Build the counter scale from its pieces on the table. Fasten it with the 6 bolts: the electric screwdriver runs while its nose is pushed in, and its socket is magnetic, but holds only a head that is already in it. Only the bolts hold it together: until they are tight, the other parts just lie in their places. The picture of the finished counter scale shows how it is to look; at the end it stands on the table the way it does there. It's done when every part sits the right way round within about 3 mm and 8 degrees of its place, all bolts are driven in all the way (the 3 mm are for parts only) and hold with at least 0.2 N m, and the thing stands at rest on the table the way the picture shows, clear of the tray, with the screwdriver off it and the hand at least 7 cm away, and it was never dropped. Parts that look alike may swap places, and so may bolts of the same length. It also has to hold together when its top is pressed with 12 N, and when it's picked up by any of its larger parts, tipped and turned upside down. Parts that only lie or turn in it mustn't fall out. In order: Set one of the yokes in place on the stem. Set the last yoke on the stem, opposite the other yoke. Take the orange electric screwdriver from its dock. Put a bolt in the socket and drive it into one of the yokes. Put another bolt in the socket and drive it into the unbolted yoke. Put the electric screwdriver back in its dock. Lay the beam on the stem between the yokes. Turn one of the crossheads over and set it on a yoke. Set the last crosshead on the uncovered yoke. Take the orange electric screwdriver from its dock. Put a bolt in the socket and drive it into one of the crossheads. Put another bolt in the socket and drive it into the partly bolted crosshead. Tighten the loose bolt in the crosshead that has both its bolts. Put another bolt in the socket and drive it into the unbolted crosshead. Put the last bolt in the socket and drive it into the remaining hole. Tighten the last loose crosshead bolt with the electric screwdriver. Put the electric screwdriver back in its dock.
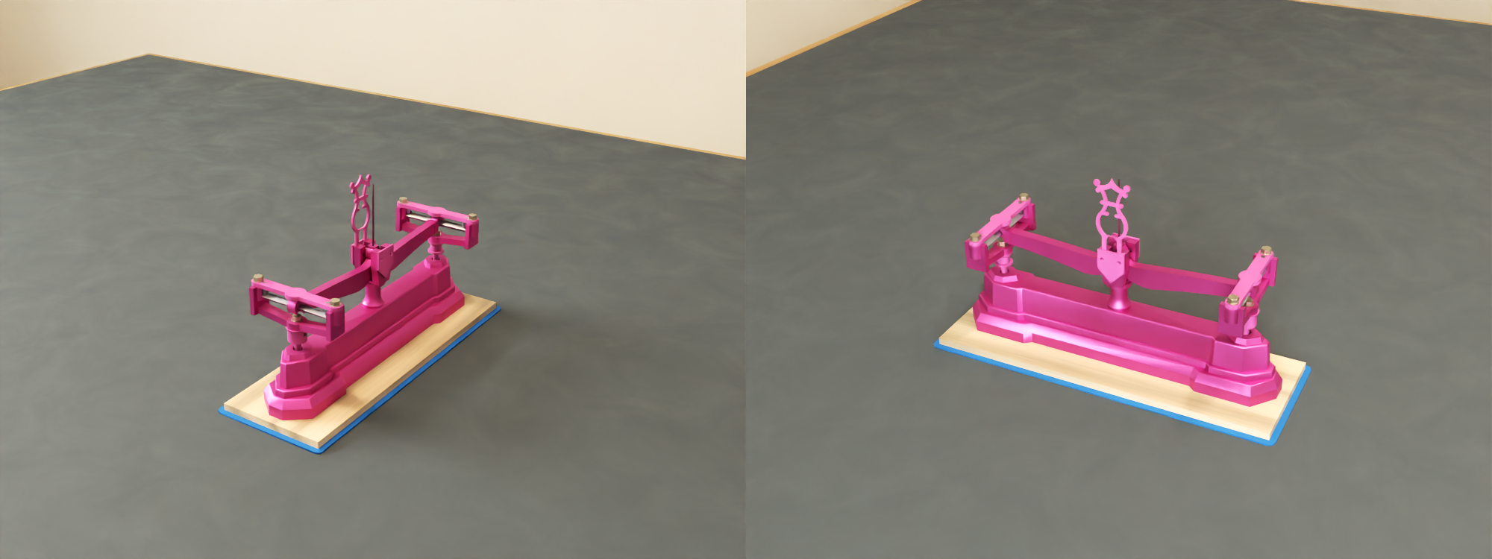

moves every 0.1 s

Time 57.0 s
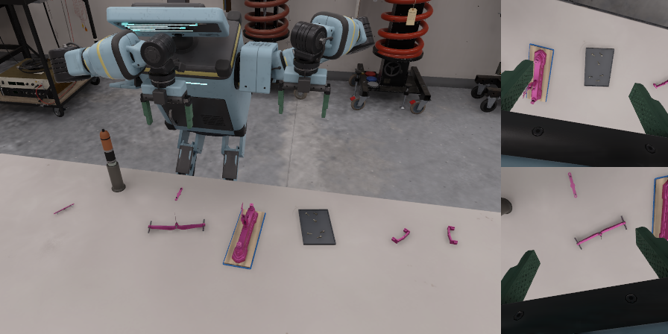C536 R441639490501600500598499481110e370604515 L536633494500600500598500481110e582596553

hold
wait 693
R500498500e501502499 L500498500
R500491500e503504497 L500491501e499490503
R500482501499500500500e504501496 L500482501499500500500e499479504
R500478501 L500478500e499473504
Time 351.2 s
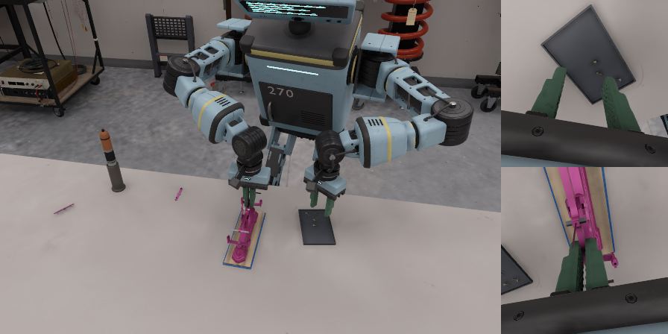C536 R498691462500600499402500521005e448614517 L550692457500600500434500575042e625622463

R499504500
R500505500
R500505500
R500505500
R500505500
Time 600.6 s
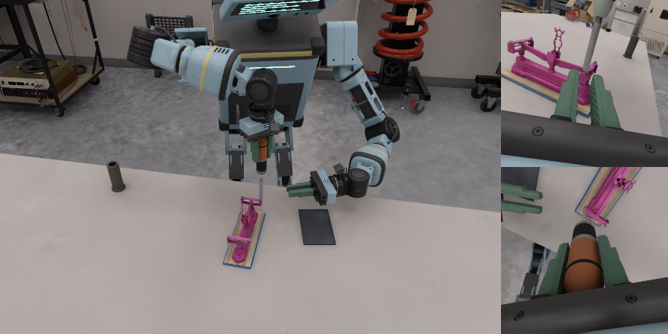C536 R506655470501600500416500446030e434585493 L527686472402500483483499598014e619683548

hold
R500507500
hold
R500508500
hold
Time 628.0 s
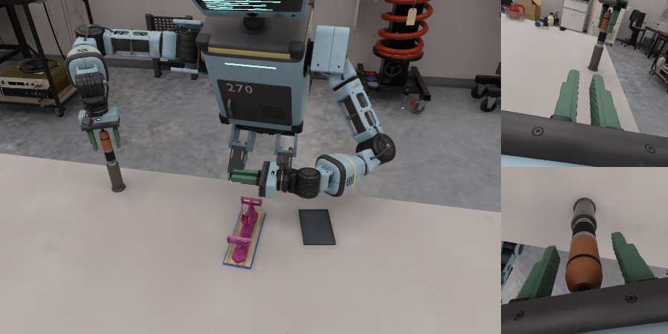C536 R383671510501600499403501477060e361610585 L486671473401500516516499599014e602676510

R499470500 L500471501
R499462500 L500467501
R499458500 L500469500
R500462500e502487499 L500476500
R501469500 L500484500
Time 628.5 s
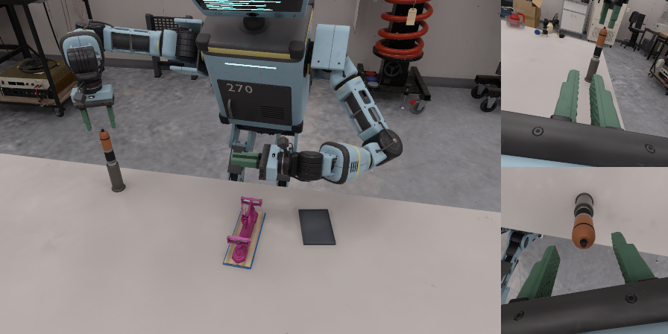C536 R383652510501600499403501477060e362606585 L486656474401500516516499599014e604670505

R501478500 L500492500
R500486500
R500494500
hold
R500500500
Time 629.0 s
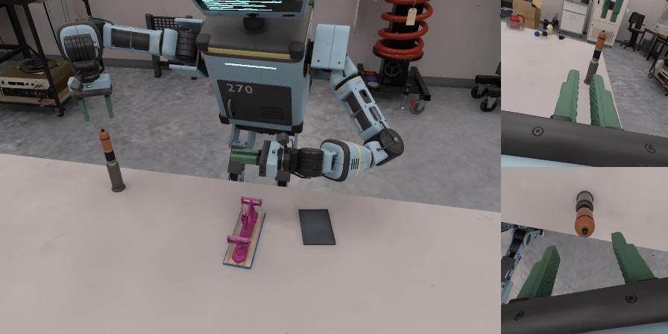C536 R383645510501600499403501477060e362603584 L486654474401500516516499599014e604669504

hold
hold
hold
hold
hold
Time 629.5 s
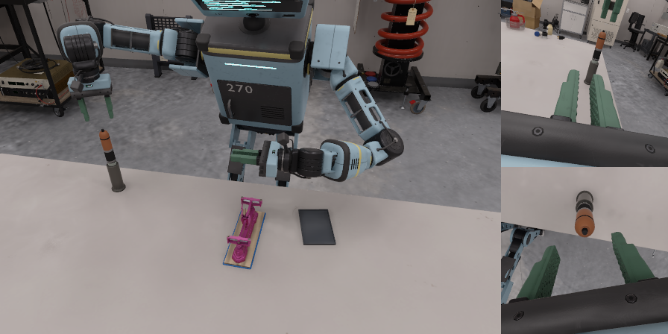C536 R383645510501600499403501477060e362603584 L486654474401500516516499599014e604669504

hold
hold
hold
hold
hold
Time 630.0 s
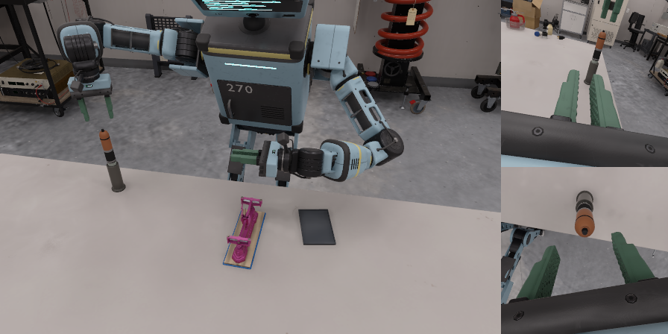C536 R383645510501600499403501477060e362603584 L486654474401500516516499599014e604669504

done
